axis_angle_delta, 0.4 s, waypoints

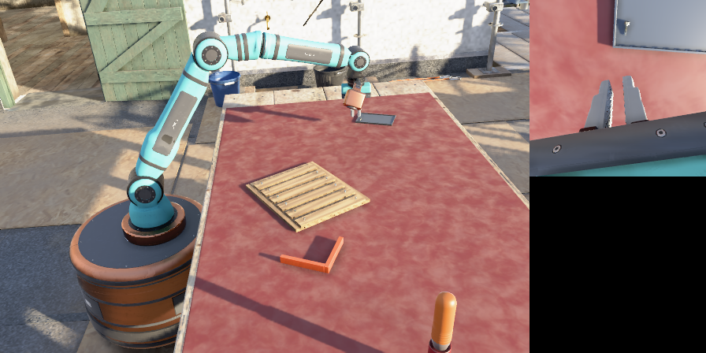R 918 154 58, 0 3 -100, 99 -10 0, 14. Base. Camera 611 -1668 832, -4 87 -49, 100 0 -8

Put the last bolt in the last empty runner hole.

position: 2.4 4.4 -1.6; rotation: -0.13 0.02 -0.99 20.1
base: 0.0 0.0 0.0
